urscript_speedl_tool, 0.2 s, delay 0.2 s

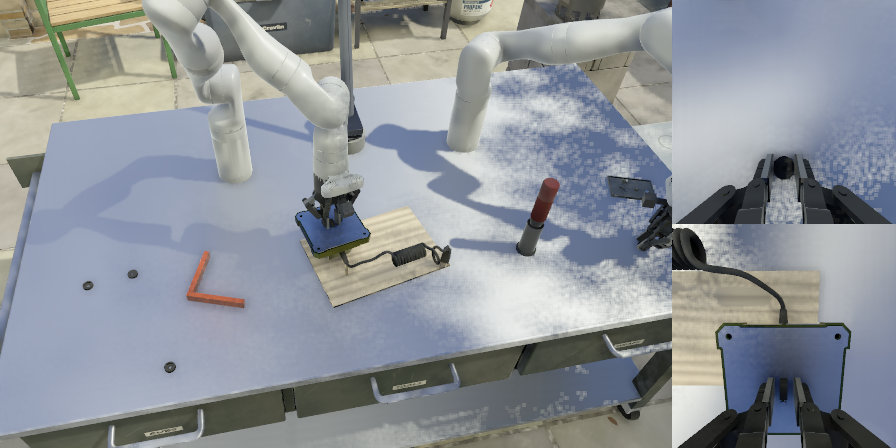R -8 940 873, 1 100 -2, -92 0 -40, 20. L 753 1034 888, -33 94 11, 32 0 95, 22. Camera 1064, 0 74 67, 100 0 0

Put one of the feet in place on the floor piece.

speedl(in_tool([0.006, -0.001, -0.075, 0.04, -0.10, 0.13]), a=5) # right
rq_move(194) # right
speedl(in_tool([0.044, 0.006, -0.081, -0.01, 0.04, -0.08]), a=5) # left
rq_move(212) # left
